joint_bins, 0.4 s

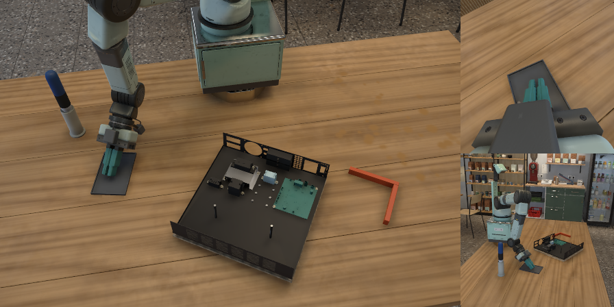R joints 49 68 -12 120 -30 -63 7, 328 -411 22, 69 -36 -63, -46 -89 0, 6. Camera 1050 -164 892, -64 8 -76, 15 99 -2

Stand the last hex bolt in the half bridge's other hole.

130 102 135 147 120 148 151 18
